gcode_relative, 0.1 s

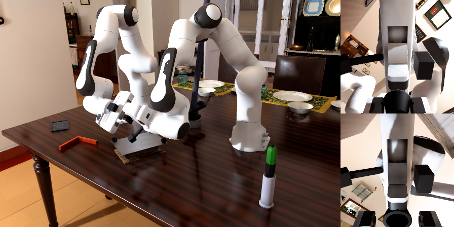R 482 -9 211, 0 100 0, -70 0 71, 44. L 481 8 211, 0 -100 0, 71 0 71, 27. Camera 1250 855 632, -73 -59 -35, -63 78 -2

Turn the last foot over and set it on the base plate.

T1 G91 G1 X-0.7 Y-0.2 Z0.1 A0.0 B0.0 C0.0 S40.6
T2 G91 G1 X0.0 Y0.1 Z0.0 A0.0 B0.0 C0.0 S24.0
